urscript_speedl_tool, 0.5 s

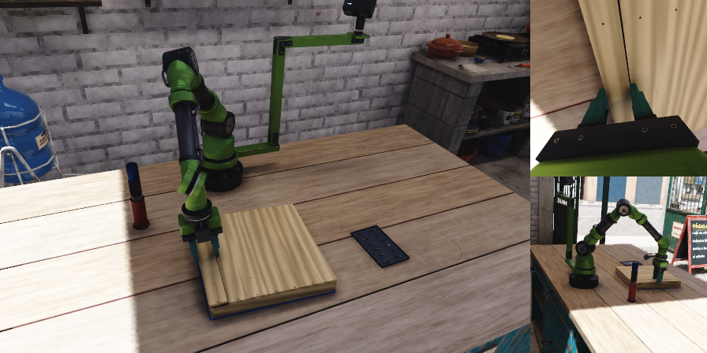R -116 694 703, 10 99 3, 95 -10 29, 40. Camera 751, 3 55 84, 100 -5 0

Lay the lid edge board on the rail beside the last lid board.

speedl(in_tool([-0.001, 0.003, 0.005, -0.01, -0.01, 0.00]), a=5)
rq_move(251)
